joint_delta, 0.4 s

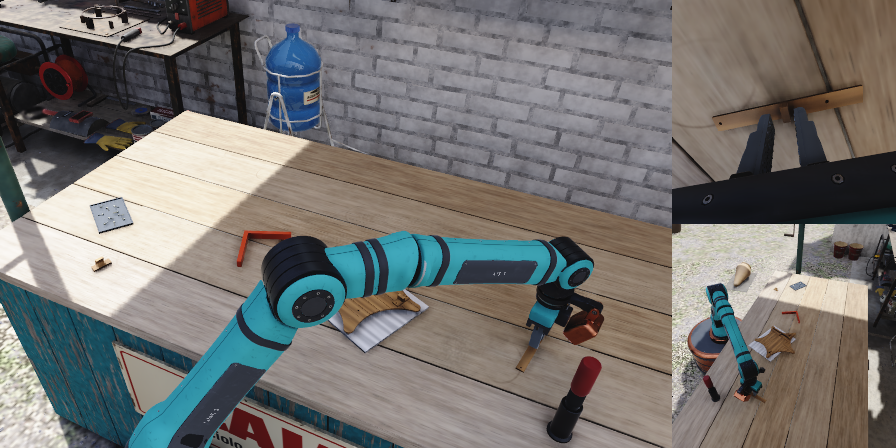R joints 47 32 73 0 75 56, 671 -656 794, -1 0 -100, 98 -22 -1, 22. Base. Camera -267 -566 1732, 73 32 -61, 41 -91 2

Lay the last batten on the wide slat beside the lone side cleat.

R499501512499481502500
